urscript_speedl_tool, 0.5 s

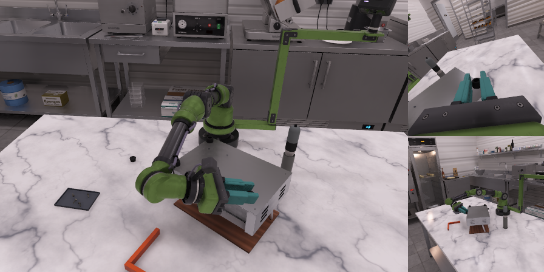R 112 449 478, 94 27 21, 18 13 -98, 22. Camera 666, 1 53 85, 100 -2 0

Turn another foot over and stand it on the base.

speedl(in_tool([-0.033, -0.005, 0.044, 0.04, 0.38, -0.25]), a=5)
rq_move(210)
